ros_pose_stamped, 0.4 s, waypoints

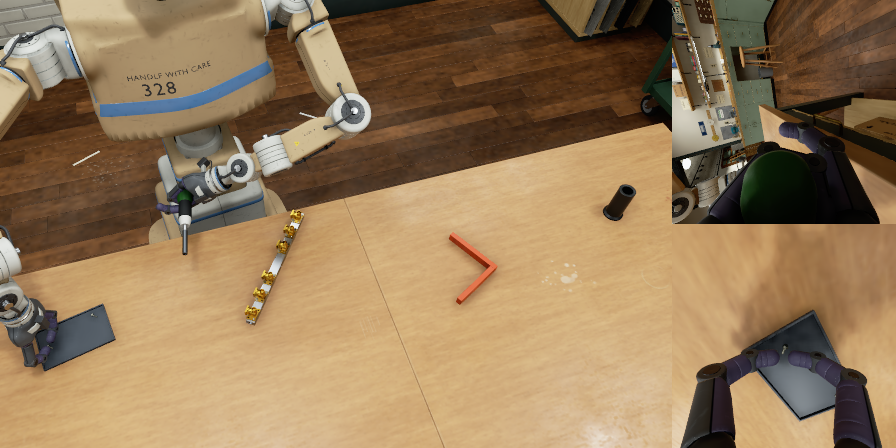R 467 -447 11, 0 0 -100, -88 47 0, 8, tips 0 -13 130, 0 12 131. L 239 -150 70, -23 -88 -42, 12 41 -91, 0, tips 0 2 139, 0 18 63. Base. Camera 1153 -101 1131, -54 24 -81, 39 92 1
right_pose: {position: {x: 0.4666, y: -0.4467, z: 0.0114}, orientation: {x: -0.515, y: 0.857, z: 0.002, w: 0.000}}
right_gripper: {position: 0.0082}
right_thumb: {thumb_x: 0.0000, thumb_y: -0.0129, thumb_z: 0.1303}
right_index: {index_x: 0.0000, index_y: 0.0119, index_z: 0.1309}
left_pose: {position: {x: 0.2390, y: -0.1503, z: 0.0696}, orientation: {x: -0.111, y: -0.837, z: 0.532, w: 0.065}}
left_gripper: {position: 0.0000}
left_thumb: {thumb_x: 0.0000, thumb_y: 0.0024, thumb_z: 0.1394}
left_index: {index_x: 0.0000, index_y: 0.0177, index_z: 0.0630}
base: {forward: 0.0000, left: 0.0000, turn_left: 0.000}

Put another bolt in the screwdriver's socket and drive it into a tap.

right_pose: {position: {x: 0.4652, y: -0.4461, z: 0.0004}, orientation: {x: -0.526, y: 0.851, z: 0.003, w: 0.000}}
right_gripper: {position: 0.0085}
right_thumb: {thumb_x: 0.0000, thumb_y: -0.0122, thumb_z: 0.1304}
right_index: {index_x: 0.0000, index_y: 0.0118, index_z: 0.1308}
left_pose: {position: {x: 0.2390, y: -0.1502, z: 0.0699}, orientation: {x: -0.112, y: -0.838, z: 0.530, w: 0.063}}
left_thumb: {thumb_x: 0.0000, thumb_y: -0.0031, thumb_z: 0.1381}
left_index: {index_x: -0.0030, index_y: -0.0115, index_z: 0.0210}
base: {forward: 0.0000, left: -0.0001, turn_left: 0.000}
